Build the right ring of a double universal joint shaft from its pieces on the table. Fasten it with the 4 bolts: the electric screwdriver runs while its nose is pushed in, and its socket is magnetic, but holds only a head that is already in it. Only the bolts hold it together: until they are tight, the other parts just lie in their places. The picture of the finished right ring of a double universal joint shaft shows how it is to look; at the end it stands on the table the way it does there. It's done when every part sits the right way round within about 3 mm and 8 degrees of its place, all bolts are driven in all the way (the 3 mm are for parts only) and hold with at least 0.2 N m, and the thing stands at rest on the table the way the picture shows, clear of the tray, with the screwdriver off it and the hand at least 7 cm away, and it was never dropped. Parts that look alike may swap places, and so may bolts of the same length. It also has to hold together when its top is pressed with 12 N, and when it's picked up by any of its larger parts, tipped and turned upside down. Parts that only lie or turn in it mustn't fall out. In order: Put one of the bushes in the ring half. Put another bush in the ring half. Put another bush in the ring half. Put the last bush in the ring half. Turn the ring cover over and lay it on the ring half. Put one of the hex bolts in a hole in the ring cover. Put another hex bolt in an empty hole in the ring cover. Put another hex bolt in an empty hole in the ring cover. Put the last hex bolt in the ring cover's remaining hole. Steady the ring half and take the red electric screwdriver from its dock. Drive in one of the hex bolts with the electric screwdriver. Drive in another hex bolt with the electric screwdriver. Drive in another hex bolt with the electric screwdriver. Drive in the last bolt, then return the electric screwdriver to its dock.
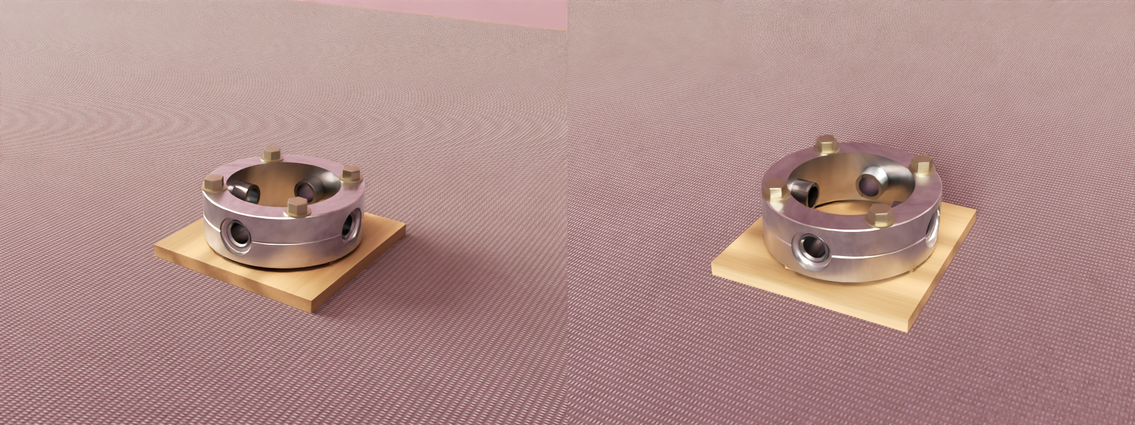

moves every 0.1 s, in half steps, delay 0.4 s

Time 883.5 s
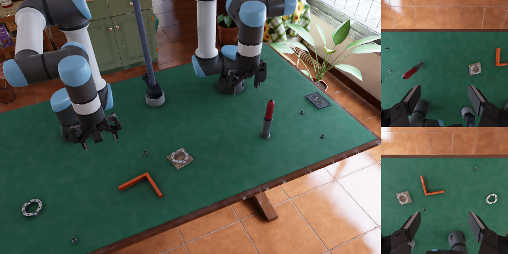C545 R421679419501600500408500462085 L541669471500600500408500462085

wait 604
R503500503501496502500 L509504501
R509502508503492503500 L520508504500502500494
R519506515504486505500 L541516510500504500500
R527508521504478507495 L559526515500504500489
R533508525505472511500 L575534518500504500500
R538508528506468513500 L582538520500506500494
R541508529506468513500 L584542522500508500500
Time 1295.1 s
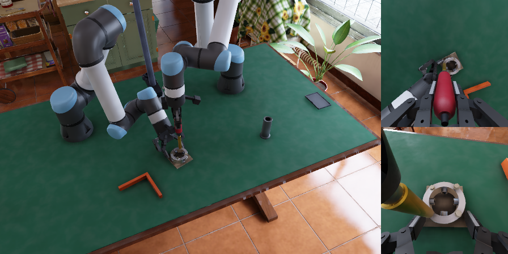C545 R473758475540575448420501440075 L478715478500600500513499401030

L491478446
L490490434
R498524501 L488496437
L493506456
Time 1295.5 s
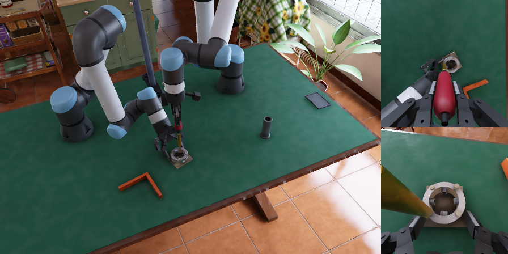C545 R473758475540575448420501440075 L478709477500600499513499401030

L496516480
L498512492
hold
hold
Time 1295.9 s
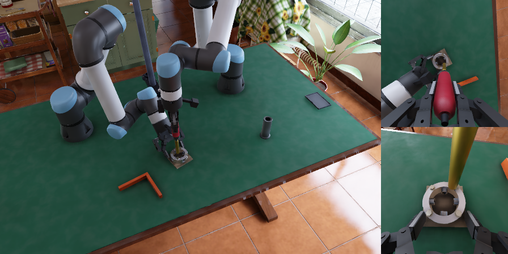C545 R474758475540575448420501440075 L476708464500600500513500401030

hold
hold
hold
hold
hold
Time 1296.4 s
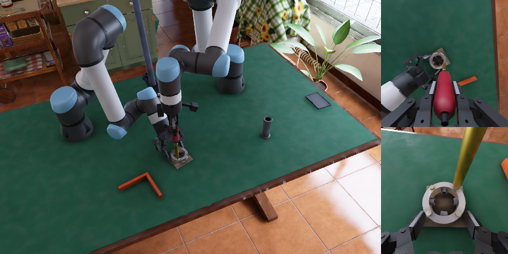C545 R473758475540575448420501440075 L476710463500600500513500401030

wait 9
L500500500
L501504502
L500508500
L500508500
L500508500
L500508500
L502510499
L502510499
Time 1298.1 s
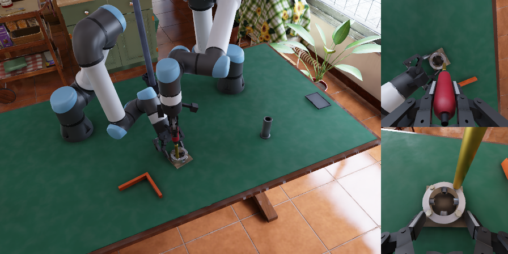C545 R473758475540575448420501440075 L476711463500600500513500401030

hold
hold
L500508500
L500508500
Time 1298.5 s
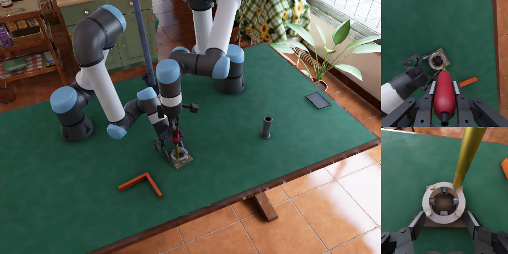C545 R473758475540575448420501440075 L476712462500600499513499401030

hold
hold
hold
hold
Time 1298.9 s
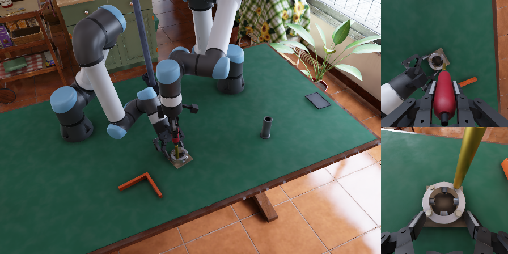C545 R474758475540575448420501440075 L476712462500600499513499401030

L501502502
L500492500
L500488500
L500482500
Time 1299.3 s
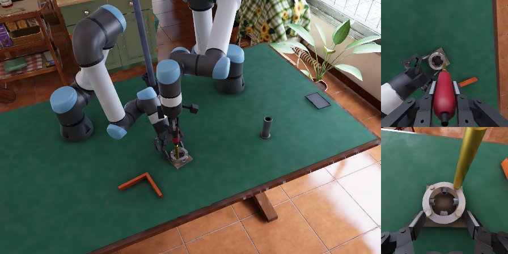C545 R474758475540575448420501440075 L476712462500600500513500401030

hold
L500496500
hold
hold
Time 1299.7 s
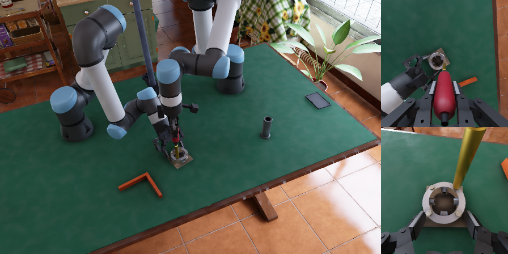C545 R474758475540575448420501440075 L476711462500600500513500401030

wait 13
L500502500
L499506498
L499508498
L500508500
L500506500
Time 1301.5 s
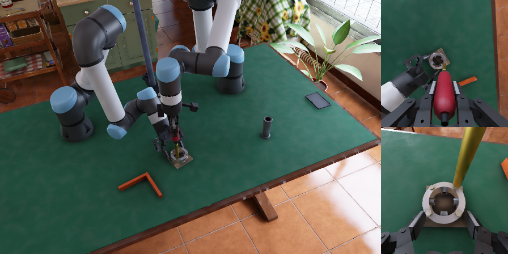C545 R474758475540575448420501440075 L476710462500600500513500401030

L499504498
hold
L500504500
hold
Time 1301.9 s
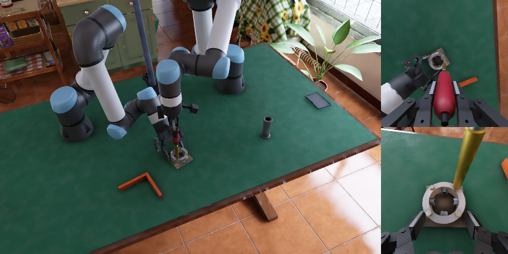C545 R474758475540575448420501440075 L476712462500600500513500401030

hold
hold
hold
hold
hold
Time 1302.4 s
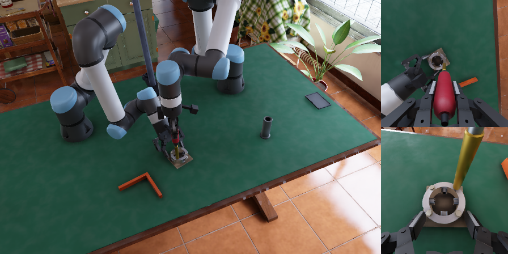C545 R474758475541575448420502440075 L476712462500600500513500401030

hold
hold
L500508500
L500510500
hold
L500508500
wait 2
L500508500
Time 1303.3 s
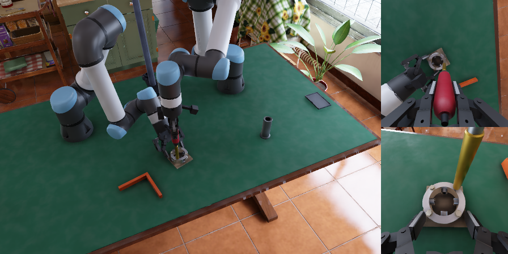C545 R474758475541575448420502440075 L476713462500600500513500401030

hold
hold
L500508500
hold
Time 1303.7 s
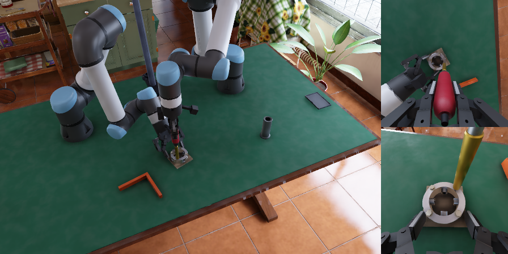C545 R474758475541575448420502440075 L476713462500600500513500401030

L500510500
hold
hold
hold
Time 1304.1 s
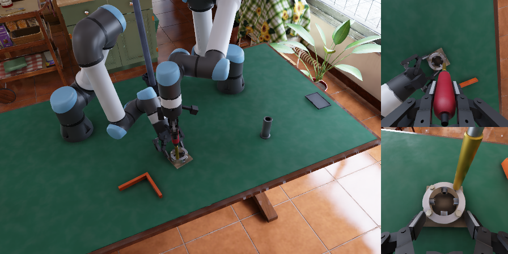C545 R474758475541575448420502440075 L476713462500600500513500401030

hold
L500510500
hold
hold
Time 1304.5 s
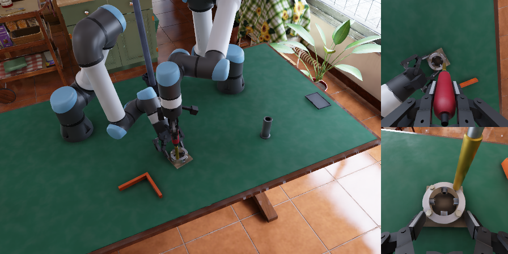C545 R474758475541575448420502440075 L476714462500600500513500401030

L501510502
hold
L500510500
L500510500
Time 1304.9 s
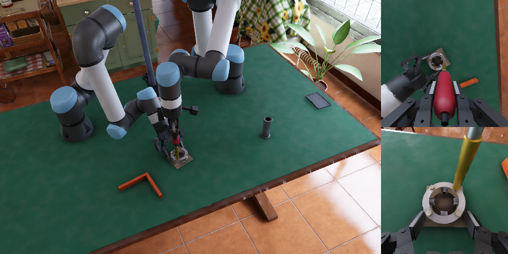C545 R474758475541575448420502440075 L476714462500600500513500401030

hold
hold
L498510501
hold
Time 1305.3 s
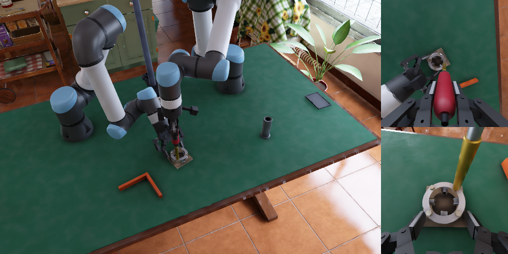C545 R474758475541575448420502440075 L476714462500600500513500401030

hold
L501510502
hold
L501512502
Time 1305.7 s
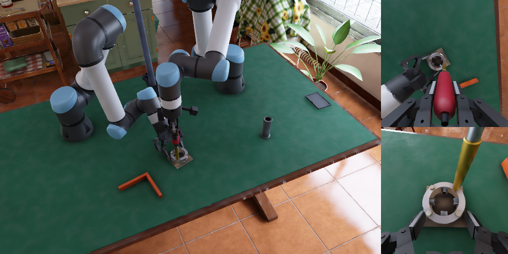C545 R474758475541575448420502440075 L475714462501600500513500401030

hold
hold
L500510500
hold
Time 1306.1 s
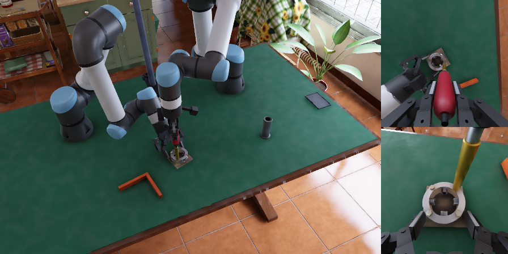C545 R474758475541575448420502440075 L476714462500600500513500401030

hold
hold
hold
hold
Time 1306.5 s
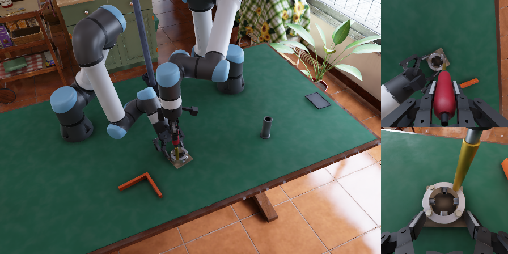C545 R474758475541575448420502440075 L476715462500600500513500401030

hold
hold
hold
hold
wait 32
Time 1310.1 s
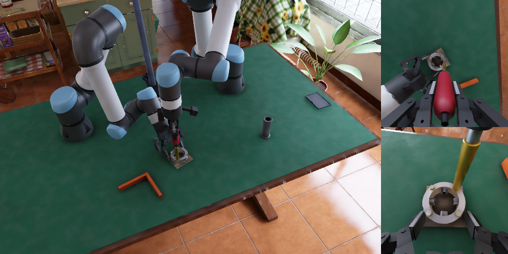C545 R474758475541575448420502440075 L476715462500600500513500401030

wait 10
L500506500
L501498502
L501484502
L498470501
L499444498
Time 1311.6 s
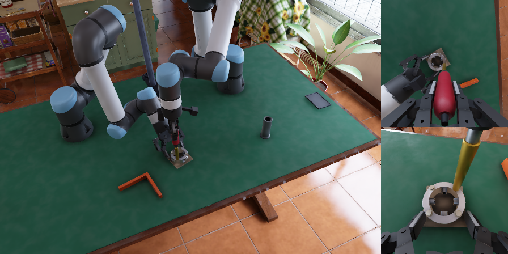C545 R474758475541575448420502440075 L476715462500600500513500401030

L502424499
L521422506
L547430517
R498520501 L569442527
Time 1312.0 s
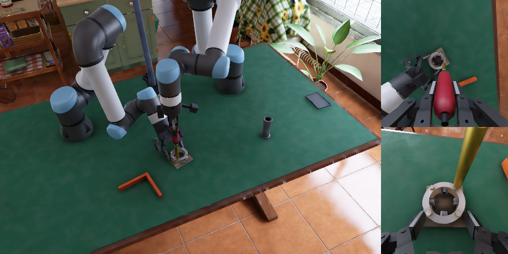C545 R474758475541575448420502440075 L475710462500600500513500401030

R496516501 L583456531
R496512501 L587466531
R496510499 L590468533
R496508499 L590470535
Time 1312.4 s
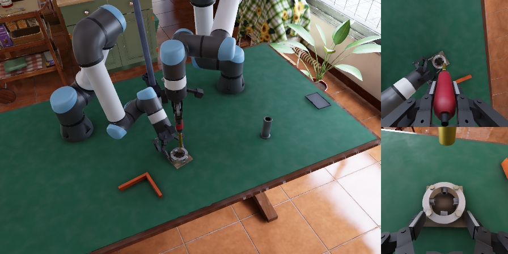C545 R474758475541575448420502440075 L483693465500600499513499401030

R498506501501500504514 L590474533
R498504501501500502503 L592476534
R497502499 L594476533
R499496498 L594478533
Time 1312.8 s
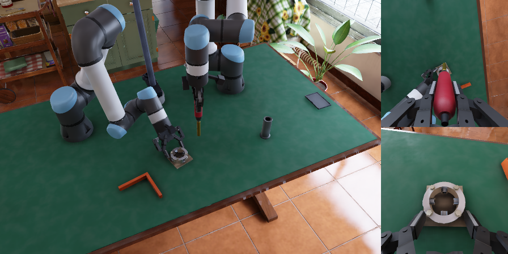C545 R473757475540576448420501440073 L502686472499600499513499401030

R502496499 L593482536
R500488500 L595484537
R499478503 L597488537
R492460513 L594492533
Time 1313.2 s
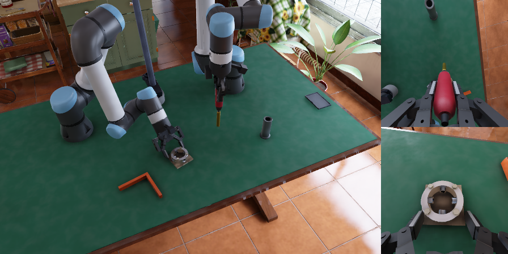C545 R473758475540576449420501440076 L522681480499600499513499401030

R481444527 L592494534
R473428536 L591496536
R470418537 L594500538
R475416529 L593510536
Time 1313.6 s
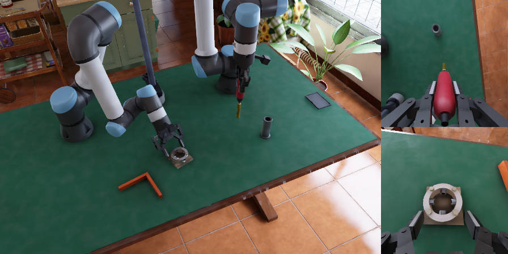C545 R473754476539576449420501440076 L543678488499600499513499401030

R485420519 L588522533
R493440511 L567542525
R495460506 L543562516
R499480503 L518572505
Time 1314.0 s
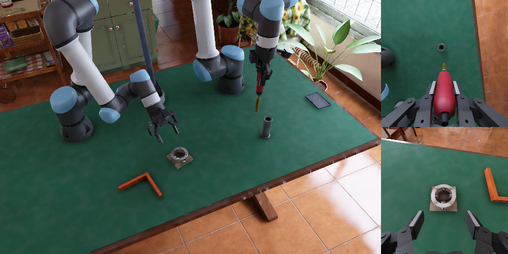C545 R467737483540576449420501439076 L563678496500600500513500401030

L506574498
L499574498499500498500
L498572501
L499570503
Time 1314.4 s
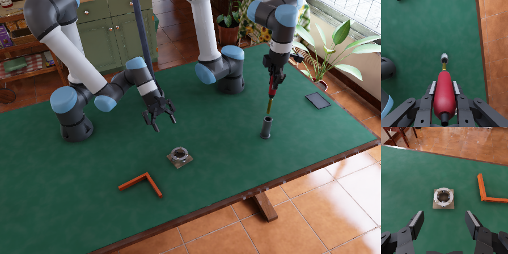C545 R465726485540576449420501440076 L576688501500600500513500401030

L499568503
L499560503
L499550503
L498536501
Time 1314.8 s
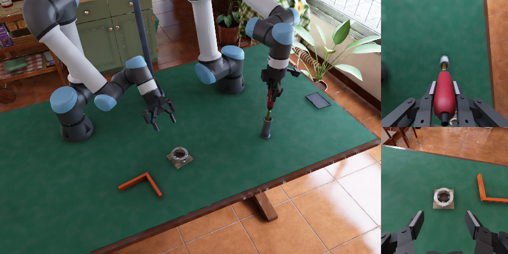C545 R465726485539576449420501440076 L576705501500600500513500401030

L498524501
L500514500
hold
hold
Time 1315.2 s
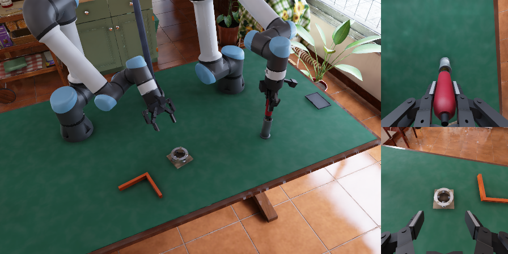C545 R465726485539576449420501440076 L576717502500600500513500401030

hold
hold
L496502501501500502516
hold
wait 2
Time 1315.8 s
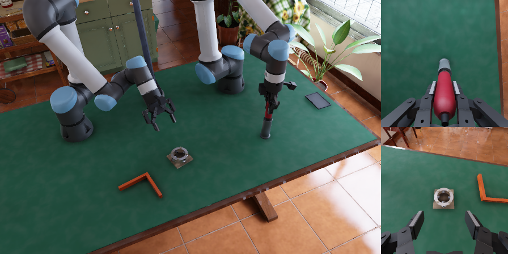C545 R465726485539576449420501440076 L576720501502600499513499401030

L500496500
L503488501
L503472501
L502454499
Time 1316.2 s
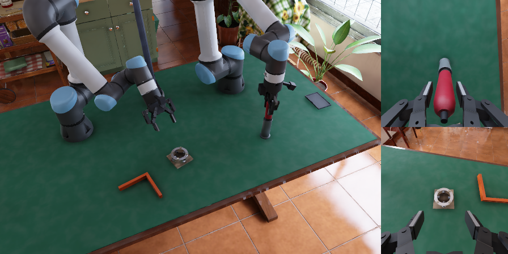C545 R465726485539576449420501440076 L575720502501600499513499401046

L501438497
L501432497
L502440499
L502458499
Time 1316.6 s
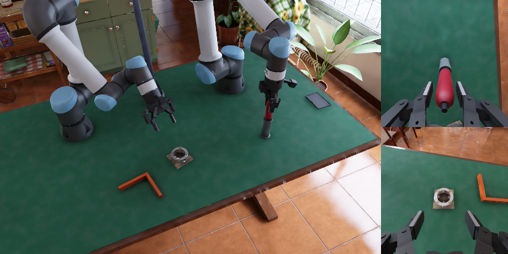C545 R465726485539576449420501440076 L576716502501600499513499401046

L500476500
hold
hold
hold
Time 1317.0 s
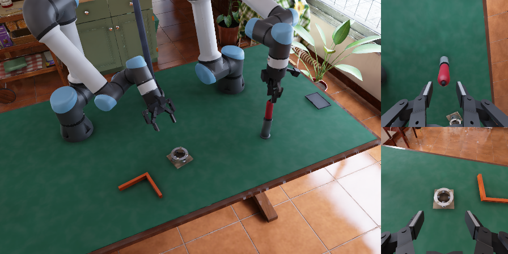C545 R465726485539576449420501440076 L576702501501600499513499401046

hold
hold
hold
hold
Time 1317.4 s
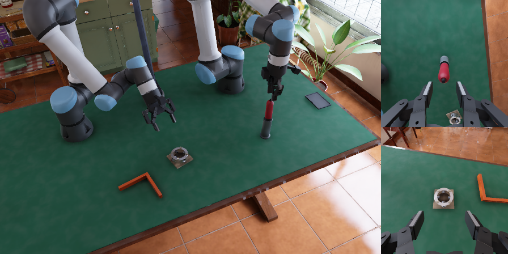C545 R465726485539576449420501440076 L576700501501600499513499401046

hold
hold
hold
hold
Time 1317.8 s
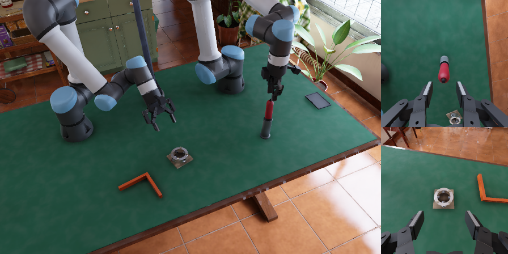C545 R465726485539576449420501440076 L576700501501600499513499401046

hold
hold
hold
hold
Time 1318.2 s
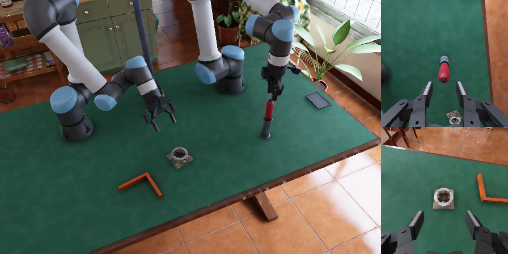C545 R465726485539576449420501440076 L576700501501600499513499401046

done
